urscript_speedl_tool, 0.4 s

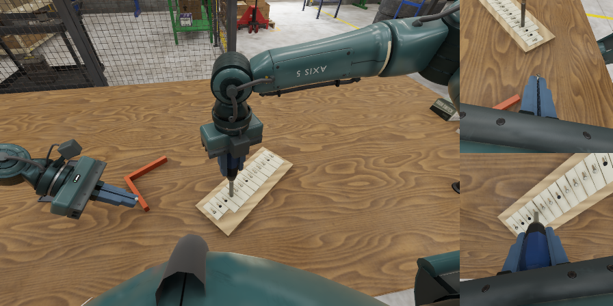R 4 350 293, 0 100 0, 91 0 41, 28. L -217 389 231, 80 59 2, 1 3 -100, 2. Base. Camera 484, 0 72 69, 100 0 0

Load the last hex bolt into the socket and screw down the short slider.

speedl(in_tool([0.000, 0.026, -0.017, 0.21, 0.02, 0.00]), a=5) # right
rq_move(255) # right
speedl(in_tool([0.000, 0.000, 0.000, 0.00, 0.00, 0.00]), a=5) # left
rq_move(255) # left
set_base([0.000, 0.000, 0.000])
